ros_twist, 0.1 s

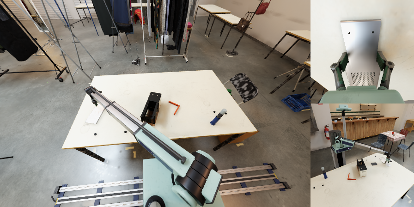R 757 690 772, 0 0 -100, -23 -97 0, 75. Base. Camera 30 163 1658, 62 -5 -78, -9 -100 0

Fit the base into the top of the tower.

twist: {linear: {x: -0.002, y: -0.025, z: 0.080}, angular: {x: 0.00, y: 0.00, z: 0.00}}
gripper: {position: 0.066}
cmd_vel: {linear: {x: 0.000, y: 0.000}, angular: {z: 0.00}}
